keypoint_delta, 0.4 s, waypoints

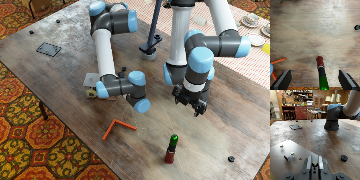R -110 969 859, -51 24 83, 85 -1 53, 11. L 210 798 548, 0 100 0, 73 0 -68, 85. Camera 1859, 0 78 63, 100 0 0

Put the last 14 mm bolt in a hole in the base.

R500508500509500506491501495 L500500500500500500500500500
